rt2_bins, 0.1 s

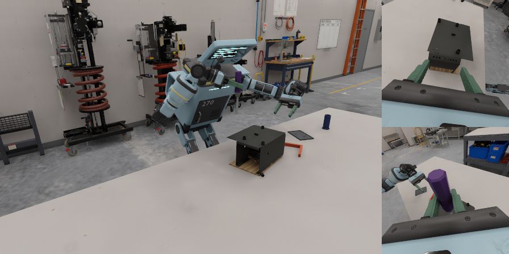R 566 -201 416, 53 76 -38, 82 -57 0, 28. L 587 116 222, 15 -81 -57, -98 -18 0, 76. Base. Camera 1371 -984 624, -79 50 -35, 54 84 -4

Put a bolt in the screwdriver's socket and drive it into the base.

0 128 128 128 128 128 128 255 128 128 128 128 128 128 79 131 117 128
